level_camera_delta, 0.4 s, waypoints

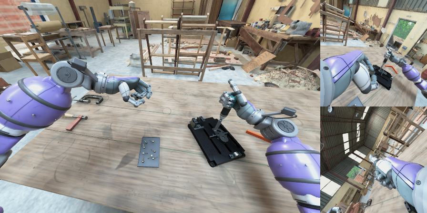R 233 261 355, -97 -13 18, 19 -3 98, 0, tips 65 95 80, 22 34 63, 5 32 61, -12 31 58. L -42 228 277, 70 57 -42, -54 4 -84, 5, tips 17 -32 106, 18 -62 107, 6 -43 74, -10 -40 66. Base. Head 10 42. Camera 514, 0 67 74, 100 0 0

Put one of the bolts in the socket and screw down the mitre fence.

R500505501500500499500t499500500i500503497m501504496r500503497 L500500500500500500499t500500500i500500500m500500500r500500500 B500500500
